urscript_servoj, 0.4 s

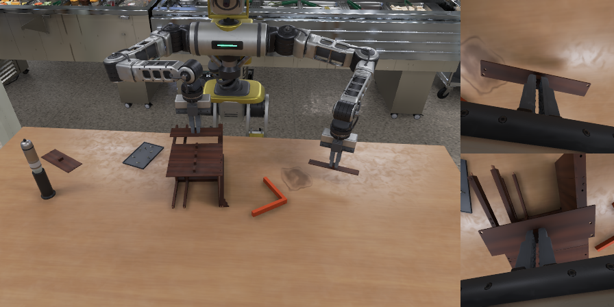R joints 88 29 -81 102 90 -98 -112, 421 -80 200, 0 0 -100, -9 100 0, 7. L joints 71 72 -82 97 83 -80 7, 422 399 81, 1 0 -100, 31 95 0, 7. Torso joints 380. Base. Camera 1437 143 888, -79 -8 -61, -9 100 -1
servoj([1.5360, 0.5017, -1.4134, 1.7856, 1.5682, -1.7090, -1.9515]) # right
rq_move(240) # right
servoj([1.2404, 1.2608, -1.4375, 1.6906, 1.4447, -1.3945, 0.1255]) # left
rq_move(240) # left
set_torso([0.380])
set_base([0.000, 0.000, 0.0000])

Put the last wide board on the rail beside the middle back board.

servoj([1.5083, 0.4926, -1.4325, 1.7855, 1.5370, -1.6854, -1.9657]) # right
rq_move(255) # right
rq_move(255) # left
